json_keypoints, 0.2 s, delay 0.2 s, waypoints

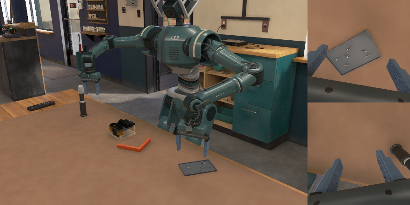R 416 -346 195, 0 1 -100, 54 -84 -1, 62. L 385 446 111, 0 -1 -100, 36 -93 1, 110. Base. Camera 1211 1233 722, -59 -74 -33, -77 63 -3
{"right": {"points": [415.6, -347.2, 315.2, 393.5, -311.7, 195.4, 437.9, -381.1, 195.0]}, "left": {"points": [385.4, 447.2, 231.0, 408.8, 385.7, 111.5, 361.8, 506.6, 110.6]}, "base": [0.0, 0.0, 0.000]}

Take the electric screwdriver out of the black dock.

{"right": {"points": [413.7, -476.4, 359.5, 408.2, -435.1, 239.7, 418.8, -516.7, 239.4]}, "left": {"points": [384.4, 447.7, 230.8, 408.2, 386.5, 111.2, 360.9, 507.3, 110.4]}, "base": [-0.6, 0.1, 0.000]}
